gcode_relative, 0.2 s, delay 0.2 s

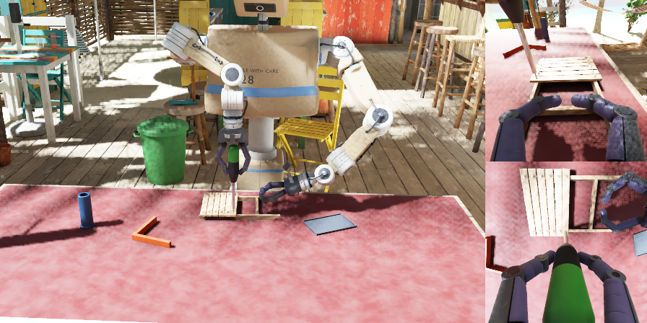R 397 -82 177, 4 1 -100, 1 100 1, 28, tips 0 -22 145, 0 22 146. L 324 0 53, 3 -94 -34, -100 -3 0, 12, tips 0 15 130, 0 -14 131. Base. Camera 1938 18 828, -93 -4 -37, -5 100 0

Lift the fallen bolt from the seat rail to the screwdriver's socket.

T1 G91 G1 X-0.2 Y-0.5 Z-2.0 A0.0 B0.0 C0.0 S13.1
T2 G91 G1 X0.0 Y0.0 Z0.0 A0.0 B0.0 C0.0 S12.4
